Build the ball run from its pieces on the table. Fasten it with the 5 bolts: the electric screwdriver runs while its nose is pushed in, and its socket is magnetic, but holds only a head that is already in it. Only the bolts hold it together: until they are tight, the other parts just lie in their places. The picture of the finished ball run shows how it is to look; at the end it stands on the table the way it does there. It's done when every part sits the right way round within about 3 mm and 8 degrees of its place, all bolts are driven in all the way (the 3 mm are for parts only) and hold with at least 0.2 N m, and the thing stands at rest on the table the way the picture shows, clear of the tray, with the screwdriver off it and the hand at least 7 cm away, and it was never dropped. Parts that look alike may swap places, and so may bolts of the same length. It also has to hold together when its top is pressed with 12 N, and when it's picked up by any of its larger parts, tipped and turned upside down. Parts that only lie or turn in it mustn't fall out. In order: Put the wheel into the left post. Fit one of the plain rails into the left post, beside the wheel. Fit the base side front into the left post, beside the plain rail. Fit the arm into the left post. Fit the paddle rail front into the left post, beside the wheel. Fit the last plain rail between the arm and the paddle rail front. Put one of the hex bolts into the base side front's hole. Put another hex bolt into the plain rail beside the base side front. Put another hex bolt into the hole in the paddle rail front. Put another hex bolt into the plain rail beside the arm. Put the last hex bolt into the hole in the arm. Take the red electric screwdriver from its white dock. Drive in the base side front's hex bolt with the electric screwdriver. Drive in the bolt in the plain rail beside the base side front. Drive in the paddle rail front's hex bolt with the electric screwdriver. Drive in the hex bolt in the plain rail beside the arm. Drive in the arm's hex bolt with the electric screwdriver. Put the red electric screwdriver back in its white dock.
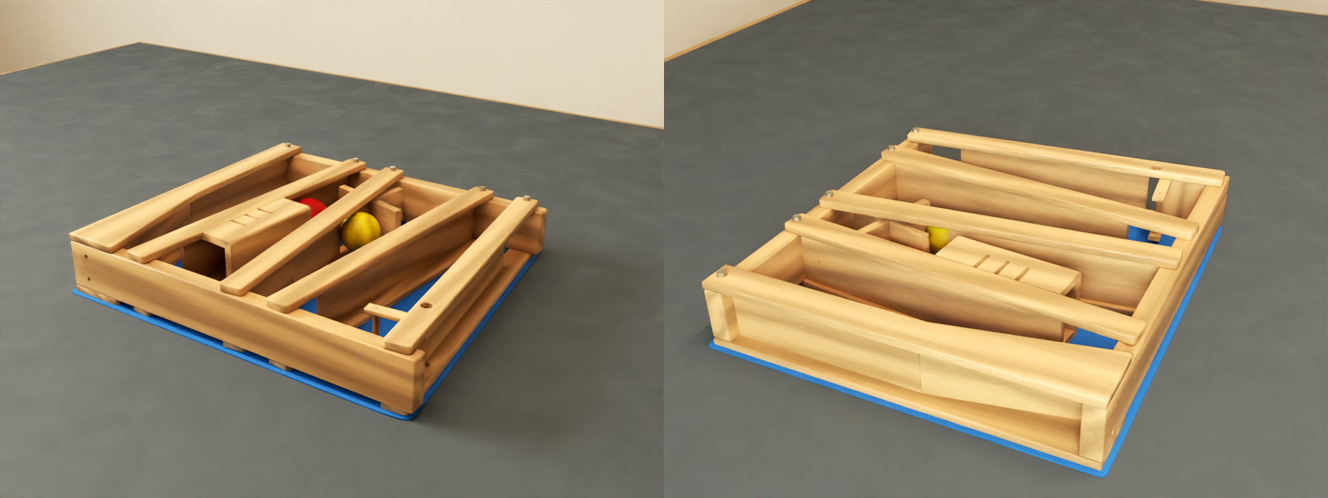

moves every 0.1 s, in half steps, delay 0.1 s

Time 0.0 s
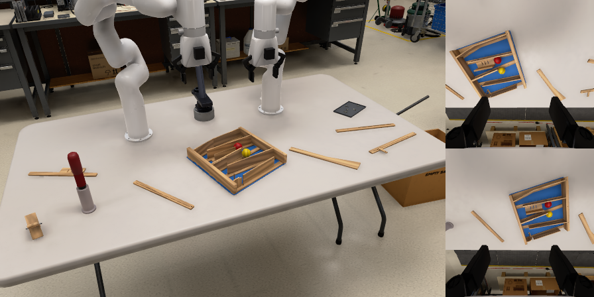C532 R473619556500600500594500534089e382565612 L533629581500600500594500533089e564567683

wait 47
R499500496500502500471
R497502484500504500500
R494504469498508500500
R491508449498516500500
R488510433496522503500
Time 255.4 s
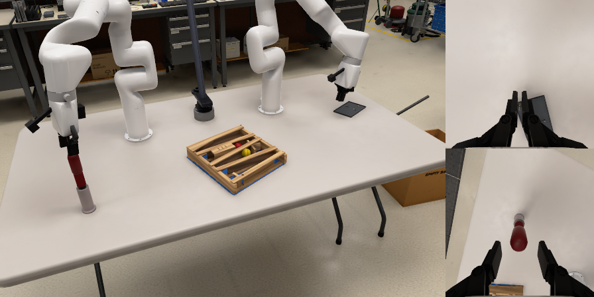C532 R376643488489599491434500575058e394565599 L624676634479597490455499590006e551565678

L425488424492538522500
L419498423494540523500
L419502423494540523500
L417504426496540523500
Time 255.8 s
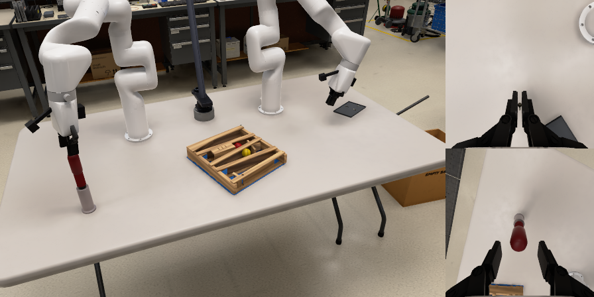C532 R376643488489599491434500575058e394565599 L608674618462592494482499598006e554564675

L418502428498538523500
L411500427500540524500
L410498433502540524500
L407496438504538524500
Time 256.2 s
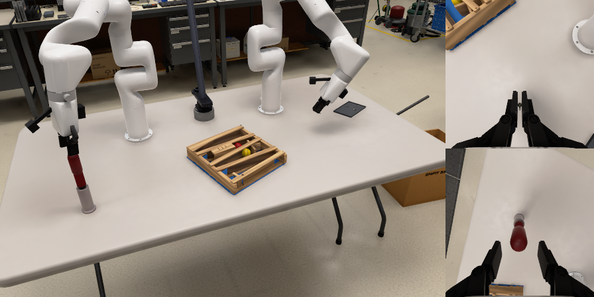C532 R376643488489599491434500575058e394565599 L590674603447585506511499599006e558564665

L401496439504538524500
L402498441506538521500
L402500443508540521500
L404500453510540521500
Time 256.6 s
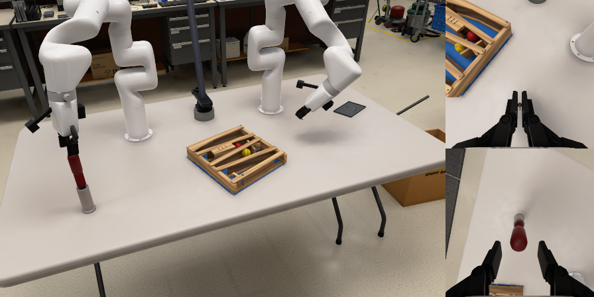C532 R376643488489599491434500575058e394565599 L570673591440575526539499592006e560566651

L400500455512540522500
L401500459514540520500
L405498459513538518500
L408498462513536516500
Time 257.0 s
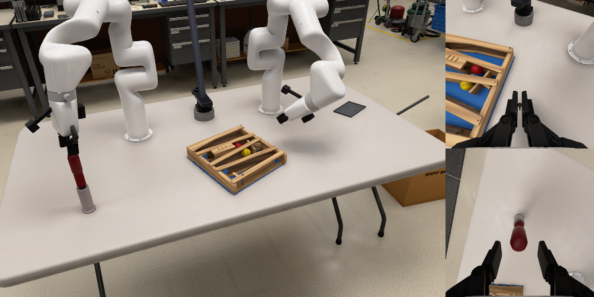C532 R376643488489599491434500575058e394565599 L550673581441563550564499577006e559572635

L418504473513534514500
L432514486510526512500
L447526500507516507500
L469532508505506503500
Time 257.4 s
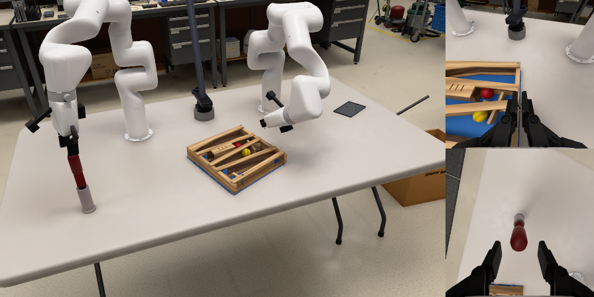C532 R376643488489599491434500575058e394565599 L533674576448553567579500561006e556581621

L482528513
L494520511
L495512507
hold
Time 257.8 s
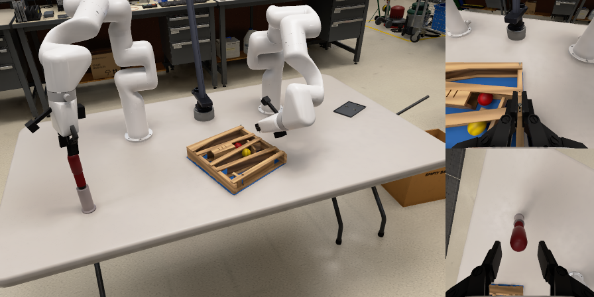C532 R376643488489599491434500575058e394565599 L530679579449552569580500560006e555583619

hold
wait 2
L500500502
hold
hold
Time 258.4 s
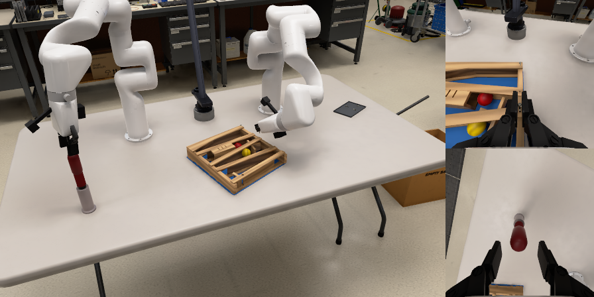C532 R376643488489599491434500575058e394565599 L529680579449552569580500560006e555582619

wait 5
L498500502
L492504512497500496500
L484508523493500495500
L479512528488502492500
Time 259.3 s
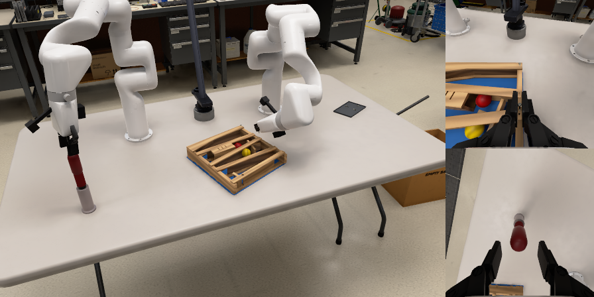C532 R376643488489599491434500575058e394565599 L528680581450553568580500560006e555582620

L478514526488500492500
L478510526490500492500
L484508525493500493500
L488506521
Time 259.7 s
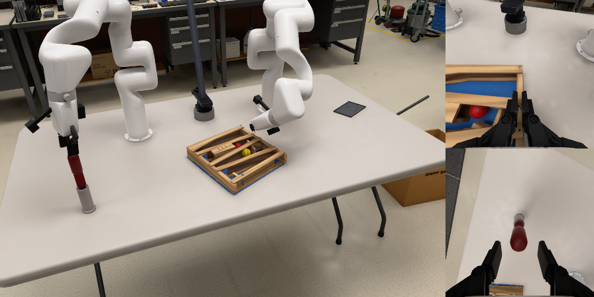C532 R376643488489599491434500575058e394565599 L524683586453561564580499560006e552577626

L490508514498500498500
L494506509
L495504505
L499506504
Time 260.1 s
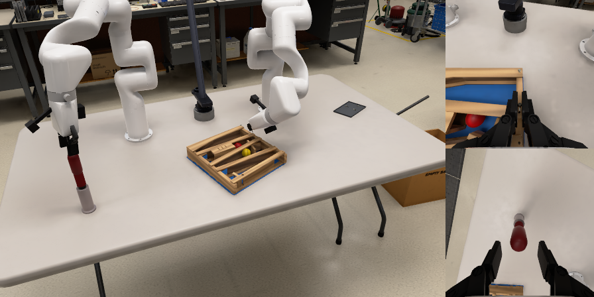C532 R376643488489599491434500575058e394565599 L522684589454562563580500559006e551575629

L498506502
L500504500
hold
hold
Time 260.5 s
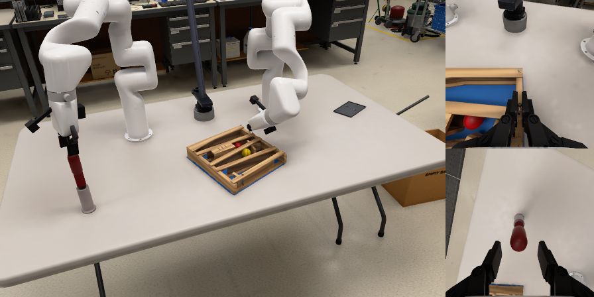C532 R376643488489599491434500575058e394565599 L522685589454562563580500559006e551575629

hold
hold
hold
hold
hold
hold
hold
L500502500
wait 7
